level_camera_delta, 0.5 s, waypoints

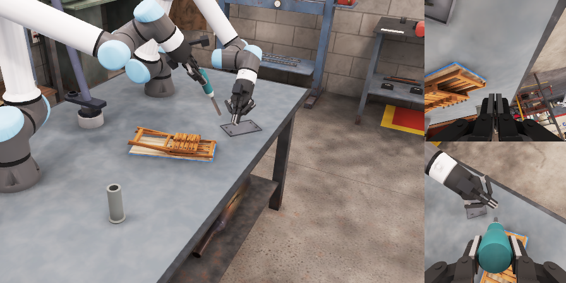R -26 466 1221, 54 79 29, 19 22 -96, 34. L 110 665 1309, -23 69 -68, 84 -21 -50, 2. Camera 772, 2 51 86, 100 -3 0

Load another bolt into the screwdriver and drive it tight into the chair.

R541513508498495496466 L500500500500500500498
